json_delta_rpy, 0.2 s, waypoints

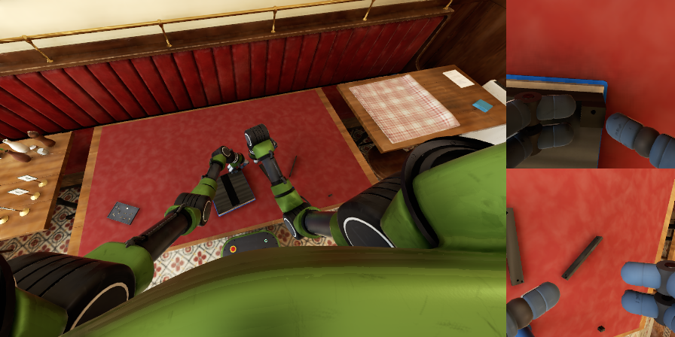R 518 -195 1012, 31 -57 -76, 31 -69 65, 43, tips 0 -31 130, 12 29 131, -12 29 131. L 566 -35 794, 0 -3 -100, 19 -98 3, 21, tips 0 20 130, 12 -19 131, -12 -19 131. Base. Camera 95 -15 1737, 43 -10 -90, -23 -97 0

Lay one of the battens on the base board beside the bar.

{"right": {"position": {"x": 1.7, "y": -0.5, "z": -34.0}, "rotation": {"roll": 7.3, "pitch": 3.6, "yaw": -1.0}, "grip": 0.27, "thumb": {"thumb_x": 0.0, "thumb_y": 3.7, "thumb_z": 0.0}, "index": {"index_x": 0.0, "index_y": -4.2, "index_z": 0.0}, "middle": {"middle_x": 0.0, "middle_y": -2.5, "middle_z": 0.0}}, "left": {"position": {"x": 0.0, "y": -0.1, "z": 0.0}, "thumb": {"thumb_x": 0.0, "thumb_y": -0.5, "thumb_z": -0.1}, "index": {"index_x": 0.0, "index_y": -0.1, "index_z": -0.1}, "middle": {"middle_x": 0.0, "middle_y": -0.1, "middle_z": -0.1}}, "base": {"forward": 0.0, "left": -0.1, "turn_left": 0.0}}
